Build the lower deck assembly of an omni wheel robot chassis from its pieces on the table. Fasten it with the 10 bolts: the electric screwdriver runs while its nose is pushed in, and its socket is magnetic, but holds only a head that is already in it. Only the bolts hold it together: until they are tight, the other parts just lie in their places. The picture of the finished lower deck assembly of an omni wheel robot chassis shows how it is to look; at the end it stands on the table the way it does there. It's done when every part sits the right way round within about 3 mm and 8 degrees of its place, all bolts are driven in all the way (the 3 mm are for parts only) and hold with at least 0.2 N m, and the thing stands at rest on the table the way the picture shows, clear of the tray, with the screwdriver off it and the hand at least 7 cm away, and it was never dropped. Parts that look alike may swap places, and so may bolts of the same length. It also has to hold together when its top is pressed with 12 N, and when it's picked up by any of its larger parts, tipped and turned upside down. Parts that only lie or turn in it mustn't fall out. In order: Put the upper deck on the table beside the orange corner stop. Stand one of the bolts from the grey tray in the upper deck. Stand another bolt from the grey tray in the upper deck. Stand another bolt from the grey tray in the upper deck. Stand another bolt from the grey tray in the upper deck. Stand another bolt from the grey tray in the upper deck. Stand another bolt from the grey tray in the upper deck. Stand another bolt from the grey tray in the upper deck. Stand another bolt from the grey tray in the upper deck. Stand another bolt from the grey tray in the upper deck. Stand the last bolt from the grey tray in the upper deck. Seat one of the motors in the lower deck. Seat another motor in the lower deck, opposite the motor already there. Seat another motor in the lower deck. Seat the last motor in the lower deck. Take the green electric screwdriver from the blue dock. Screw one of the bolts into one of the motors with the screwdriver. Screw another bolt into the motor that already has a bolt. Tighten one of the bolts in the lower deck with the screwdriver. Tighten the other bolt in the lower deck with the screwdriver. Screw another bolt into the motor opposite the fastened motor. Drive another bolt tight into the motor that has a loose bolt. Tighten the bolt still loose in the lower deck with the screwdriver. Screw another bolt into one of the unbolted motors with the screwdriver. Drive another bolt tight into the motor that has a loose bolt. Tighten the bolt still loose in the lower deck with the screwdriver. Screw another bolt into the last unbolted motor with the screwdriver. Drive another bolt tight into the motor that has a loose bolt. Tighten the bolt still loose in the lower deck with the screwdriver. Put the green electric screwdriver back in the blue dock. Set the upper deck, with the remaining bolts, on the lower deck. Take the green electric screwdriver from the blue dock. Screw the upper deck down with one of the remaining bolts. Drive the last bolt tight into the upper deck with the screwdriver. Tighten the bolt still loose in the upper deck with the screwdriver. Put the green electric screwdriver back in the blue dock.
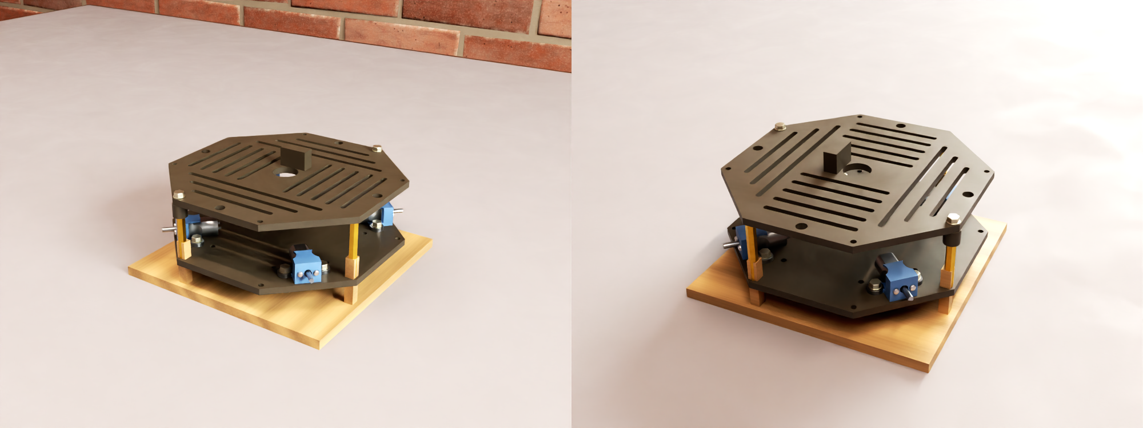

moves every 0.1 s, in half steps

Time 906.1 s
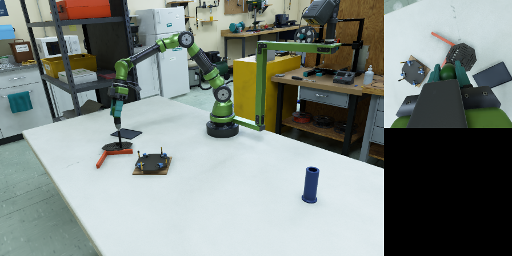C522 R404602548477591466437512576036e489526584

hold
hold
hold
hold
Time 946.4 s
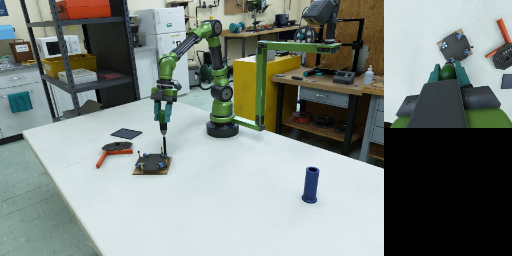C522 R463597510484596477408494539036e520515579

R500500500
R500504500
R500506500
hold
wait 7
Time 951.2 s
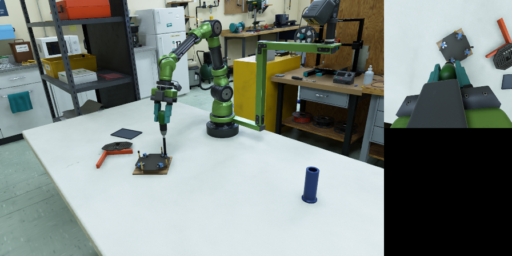C522 R463598510484596477408494539036e519515579

R500502500
R500508500
R502508500
hold
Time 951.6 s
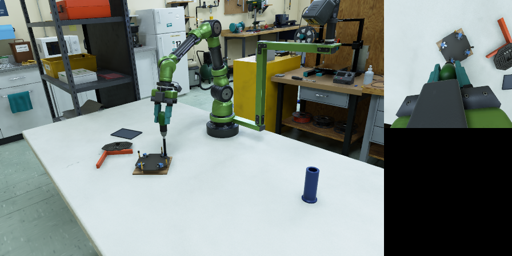C522 R463599510484596477408494540036e519515578

hold
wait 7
R500506500
R500510500
R500512500
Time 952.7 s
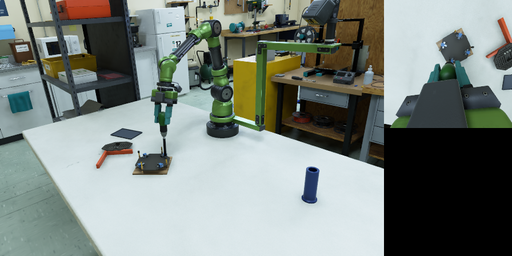C522 R463600510484596477408494539036e519515578

hold
R500508500
hold
hold
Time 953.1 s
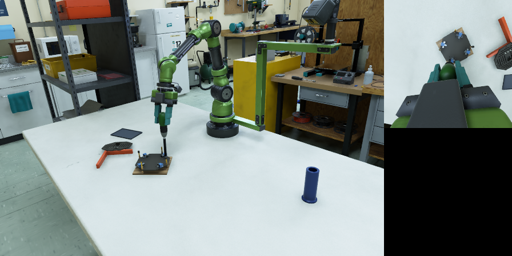C522 R463600510484596477408494539036e519516578

hold
hold
hold
hold
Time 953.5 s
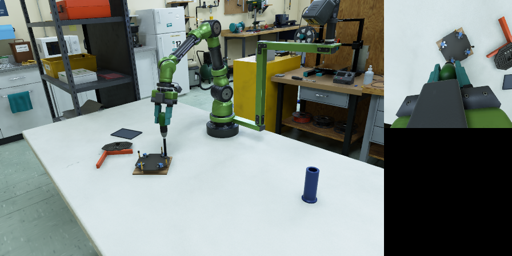C522 R463600510484596477408494540036e519516578

hold
R498504500
R498502500
R500500500
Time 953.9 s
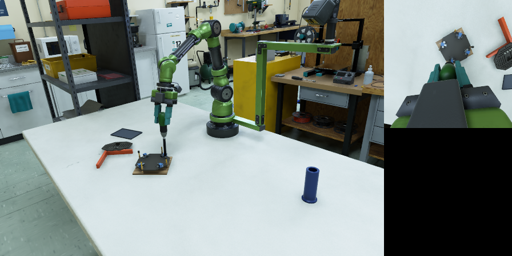C522 R463600510484596477408494539036e519516578

hold
hold
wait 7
R500502498
hold
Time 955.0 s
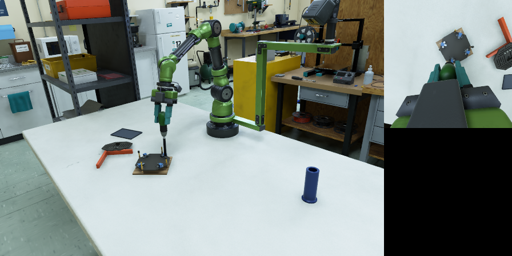C522 R463600510484596477408494540036e519515578

R500500500
hold
hold
hold
hold
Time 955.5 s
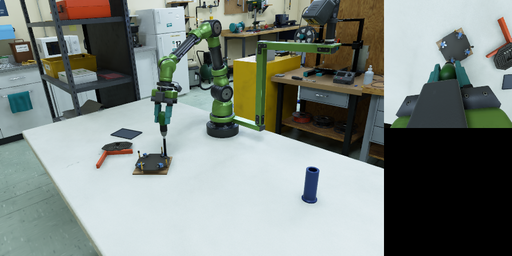C522 R463599510484596477408494540036e519515578

R500502498
hold
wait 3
R500500500
R500496500
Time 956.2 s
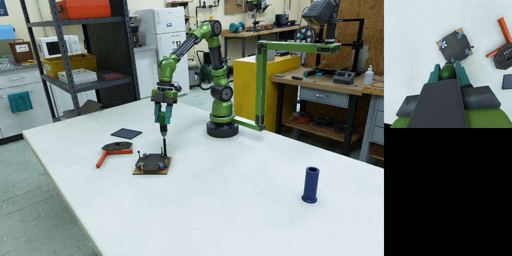C522 R463599510484596477408494539036e519515578

hold
hold
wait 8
R500500500
R500502498
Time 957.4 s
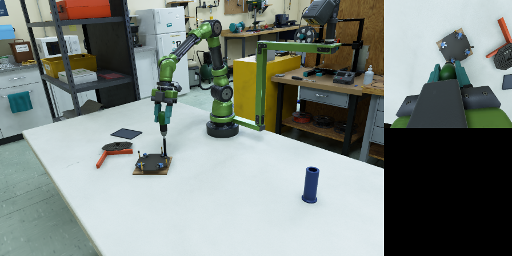C522 R463599510484596477408494539036e519515578

R500504498
R500502500
hold
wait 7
R500506500
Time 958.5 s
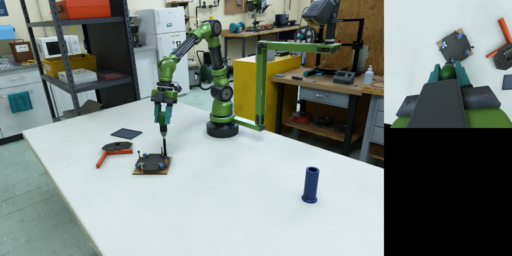C522 R463599510484596477408494539036e519515578

R500510500
R502512500
hold
hold
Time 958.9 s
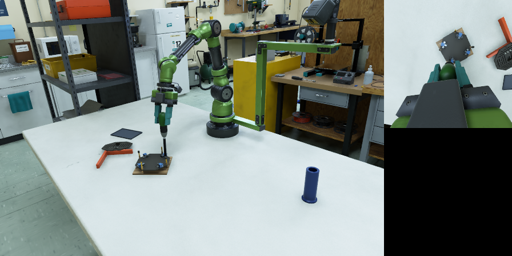C522 R463600510484596477408494539036e519516578

R500506500
hold
hold
hold
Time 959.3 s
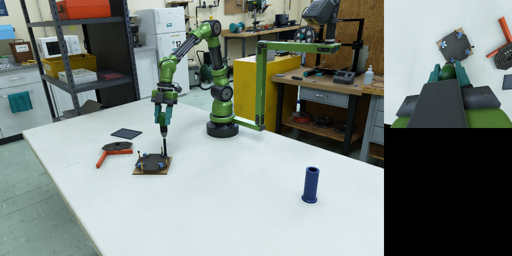C522 R463600510484596477408494539036e519516578

hold
hold
hold
R500504498
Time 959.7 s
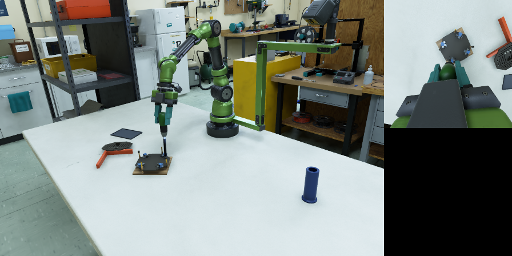C522 R463600510484596477408494539036e519516578

R500500498
hold
hold
R500504500
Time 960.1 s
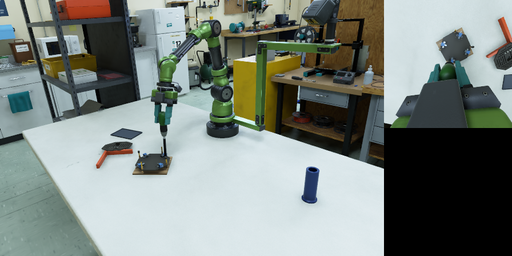C522 R463600510484596477408494539036e519516578

hold
hold
hold
hold
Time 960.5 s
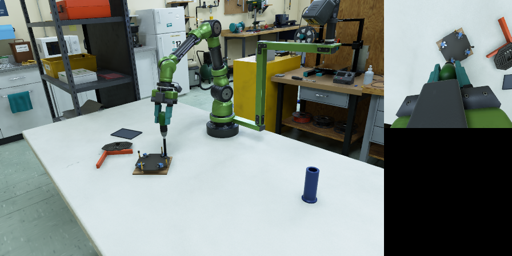C522 R463600510484596477408494539036e519515578

hold
hold
hold
R491504509493500493500
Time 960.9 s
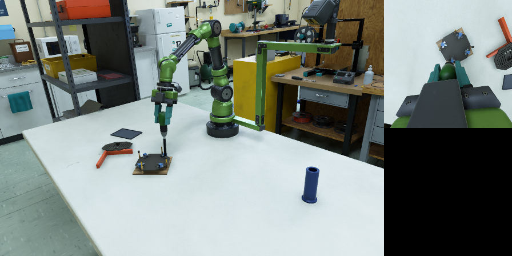C522 R463600510484596477408495539036e519515578

R481502520486500486500
R474502525482500483500
R476502525484500484500
R483502518490500488500
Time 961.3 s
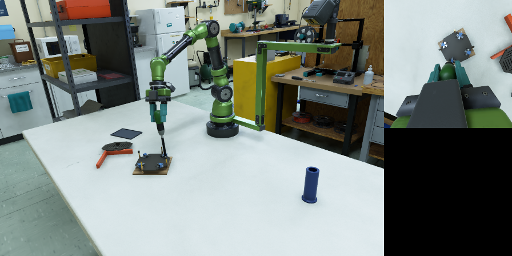C522 R458600515496593464409511539036e517516580

hold
R510502489509500507500
R524500473520500517500
R523500467522500517500
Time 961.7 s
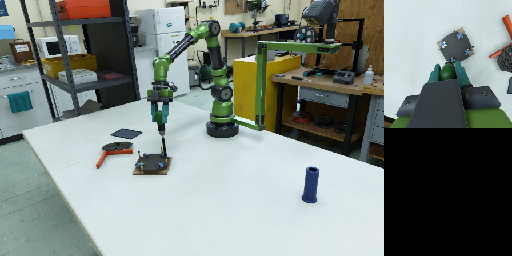C522 R461599512490596473408501539036e518516579

R514504470521500509500
R509506467523500505500
R509508463528500504500
R510510459530500504500
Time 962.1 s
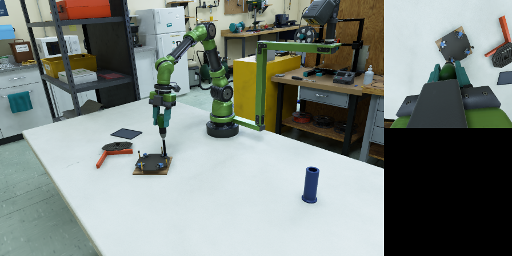C522 R462600506485598489408491539036e513518572

R510512457530500504500
R508514459532500504500
R510516461529500506500
R508510471522500505500
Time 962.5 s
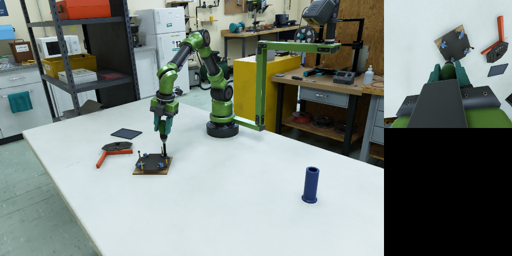C522 R464603496481597514409477534036e506524558

R504502486510502501500
R500492500498502498500
R495480509490500499500
R497484510
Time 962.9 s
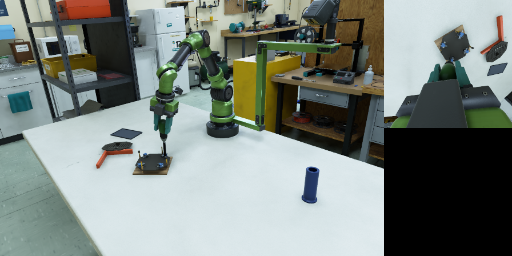C522 R464601497481598512409478535036e505525557

hold
hold
hold
hold
hold
hold
hold
hold
hold
hold
hold
hold
hold
hold
hold
hold
hold
hold
hold
hold
R500498500
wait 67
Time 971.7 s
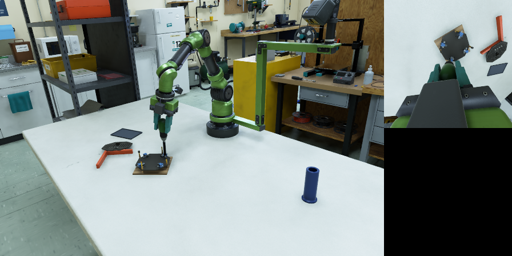C522 R464601497481598512409478535036e506524558

R497490506496508501500
R492480513488520502500
R486474524481530503500
R481472536479536503500
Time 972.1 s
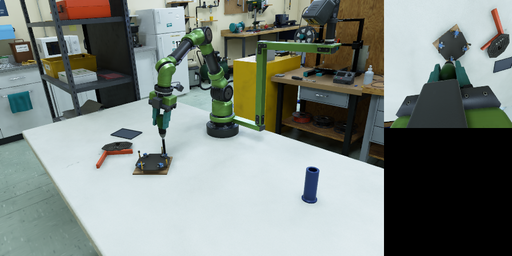C522 R462597501481598505416481552036e508522563

R478474543478540501500
R475476547478542501500
R477482547478542501500
R479488546480538499500
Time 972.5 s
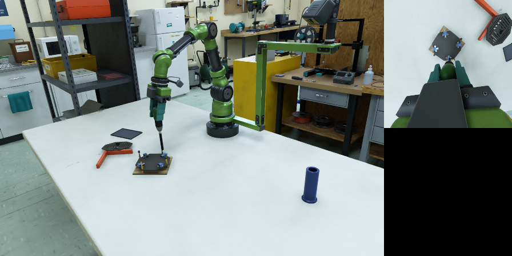C522 R457593511480598494437492577036e514517572

R484498542480534497500
R487504538480534497500
R492510531484530498500
R495514523488522498500
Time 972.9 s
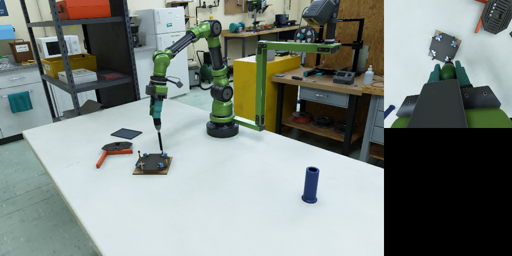C522 R455595518479597485456504590036e519516578

R498510514492514497500
R499502506
hold
hold
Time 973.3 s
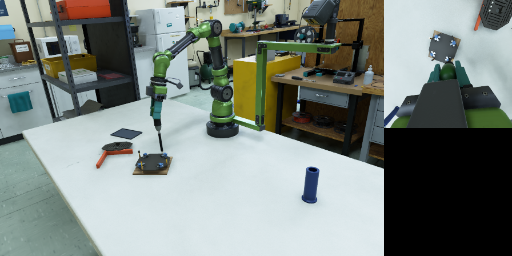C522 R454596519480597484460507591036e520515579

hold
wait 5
R500500500498500500500
hold
R500498500
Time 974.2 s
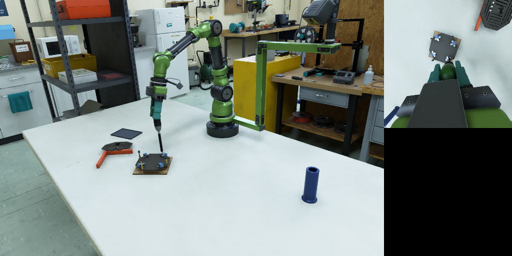C522 R454596519480596483460508591036e520515579

hold
hold
hold
hold
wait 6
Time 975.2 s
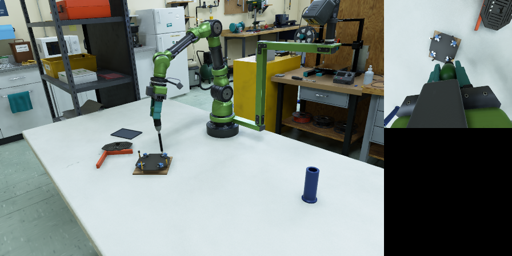C522 R454596519480596483460508591036e520515579

hold
hold
hold
hold
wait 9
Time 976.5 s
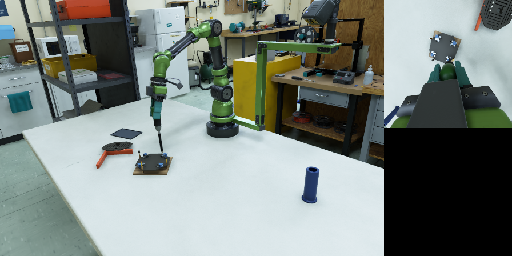C522 R454596519480596483460508591036e520515579

hold
hold
hold
hold
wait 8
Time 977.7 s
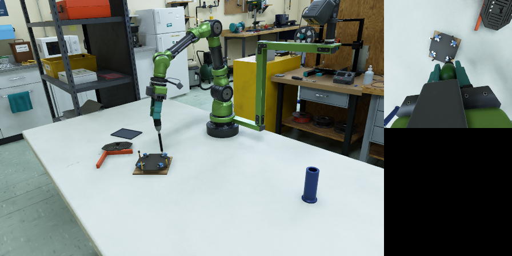C522 R454596519480596483460508591036e520515579

hold
hold
hold
hold
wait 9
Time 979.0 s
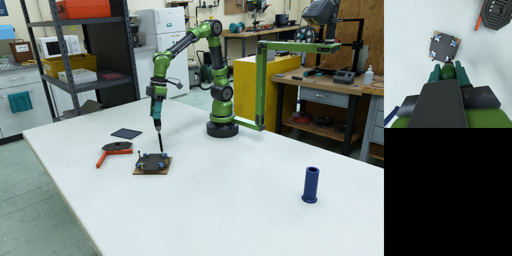C522 R454596519480596483460508591036e520515579

hold
hold
hold
hold
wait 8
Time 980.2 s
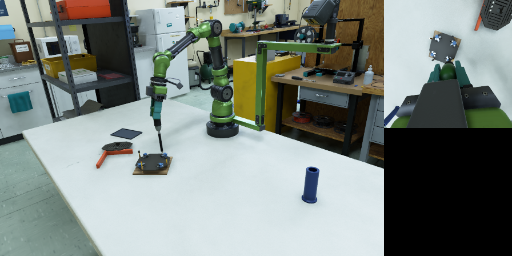C522 R454596519480596483460508591036e520515579

hold
hold
hold
hold
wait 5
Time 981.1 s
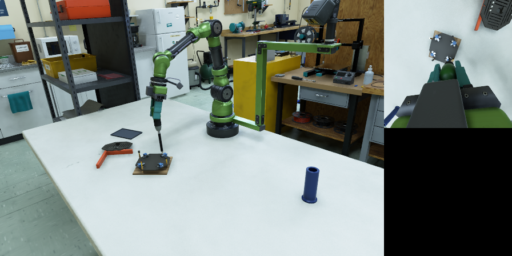C522 R454596519480596483460508591036e520515579

hold
hold
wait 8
R502496498500498502500
R509484491503486505500
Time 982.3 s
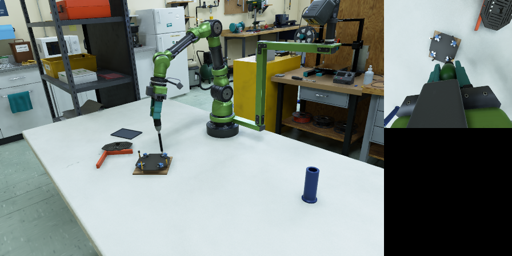C522 R454596519480596483460508591036e520515579

R517472480509470507500
R527472467511460510500
R534480460511458510500
R529498468509464507500
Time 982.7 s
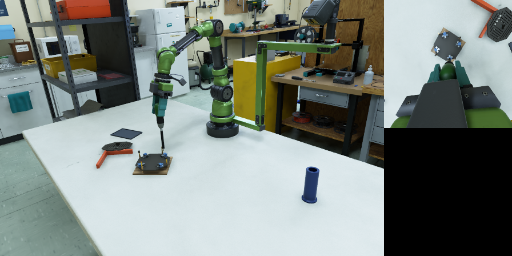C522 R459591514478596484440499580036e521515579

R519518482507472505500
R509518493504484503500
hold
hold
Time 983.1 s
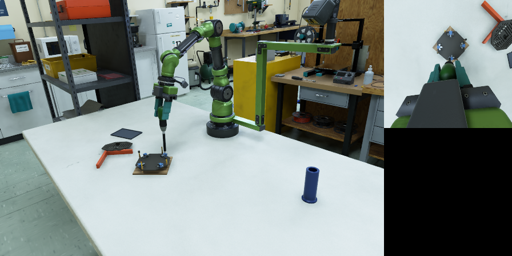C522 R462594510477596485427494568036e521515578

hold
hold
hold
R500500500
hold
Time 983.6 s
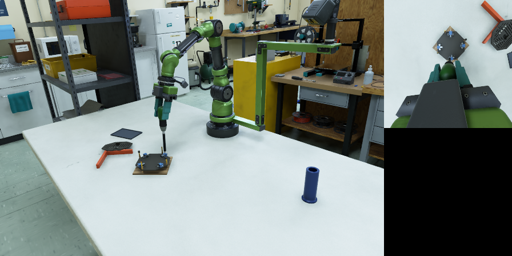C522 R462594510477596485427494569036e521515578

hold
hold
hold
hold
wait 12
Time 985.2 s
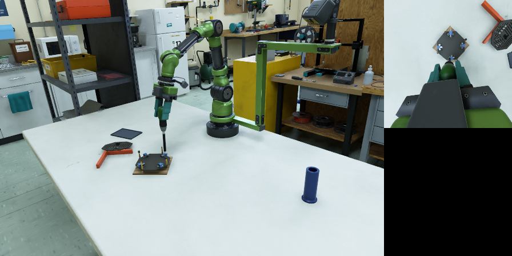C522 R462594510477596485427494569036e521515578

hold
hold
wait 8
R500508500
R500520500
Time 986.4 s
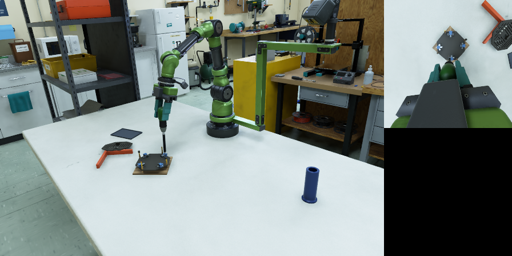C522 R462595510477596485427494568036e521515578

R502522500
R502512500
hold
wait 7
R500500500
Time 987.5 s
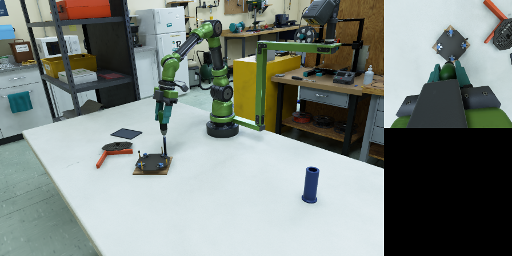C522 R462598510477596485427494569036e520516577

R500504500
R500506500
hold
hold
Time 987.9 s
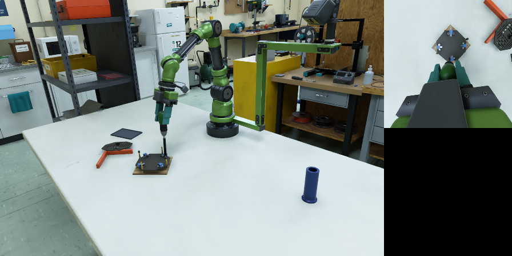C522 R462599510477596485427494569036e520516577

hold
hold
hold
hold
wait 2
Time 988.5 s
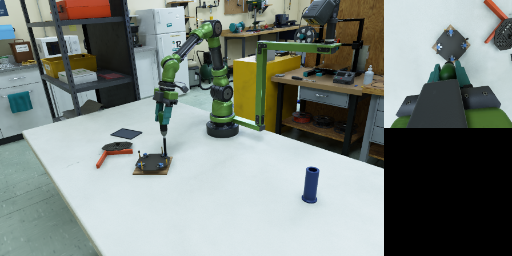C522 R462599510477596485427494569036e520516577

hold
R500500500
R500506500
R500508500
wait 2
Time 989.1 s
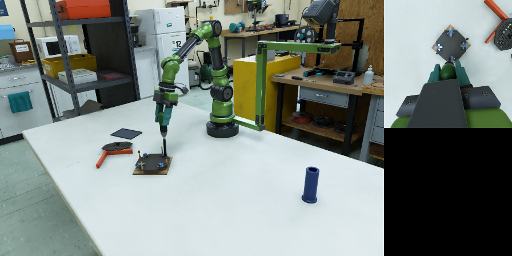C522 R462600510477596485427494569036e519516576

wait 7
R500504500
R500508500
R500512500
R500512500
hold
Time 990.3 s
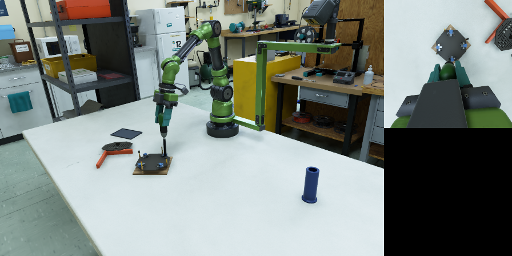C522 R462601510477596485427493569036e519516576

hold
hold
hold
hold
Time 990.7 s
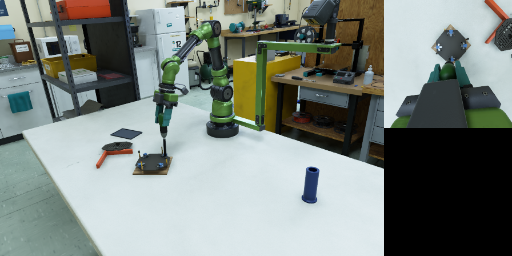C522 R462601510477596485427493568036e519516576

hold
hold
hold
hold
